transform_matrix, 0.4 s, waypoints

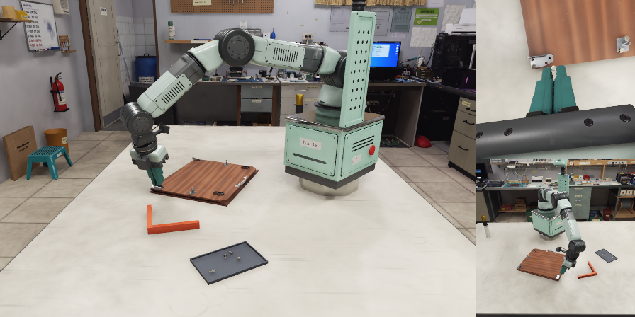R 311 467 59, 17 -33 -93, -89 -46 0, 6. Camera -596 1012 487, 67 -66 -33, -70 -72 1
matrix: 0.424 -0.890 0.165 0.311 -0.828 -0.455 -0.326 0.467 0.366 0.001 -0.931 0.059; gripper: 0.006

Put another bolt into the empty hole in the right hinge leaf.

matrix: 0.396 -0.904 0.162 0.321 -0.833 -0.428 -0.352 0.464 0.387 0.004 -0.922 0.057; gripper: 0.007
